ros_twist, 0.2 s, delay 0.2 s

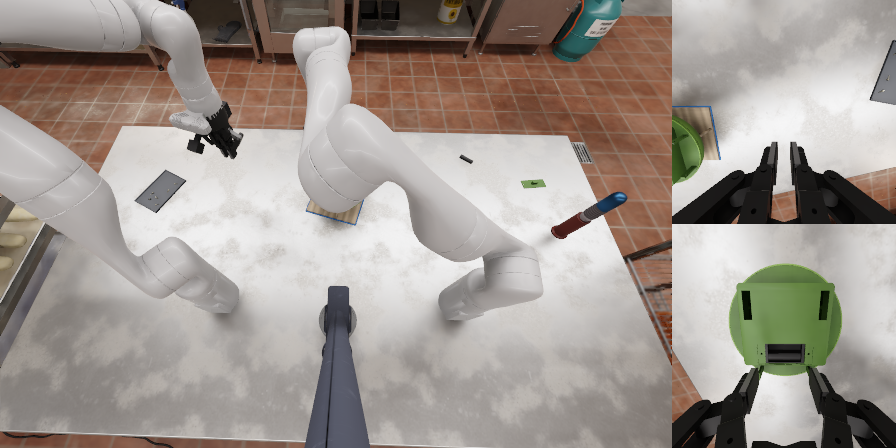R 418 44 181, 1 0 -100, -96 28 -1, 56. L 408 311 220, 0 0 -100, 28 96 0, 14. Camera -98 2 805, 44 1 -90, 3 -100 0

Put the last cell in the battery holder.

right_twist: {linear: {x: 0.046, y: -0.135, z: 0.023}, angular: {x: 0.00, y: 0.00, z: 0.32}}
right_gripper: {position: 0.061}
left_twist: {linear: {x: 0.000, y: 0.000, z: 0.000}, angular: {x: 0.00, y: 0.00, z: 0.00}}
left_gripper: {position: 0.014}
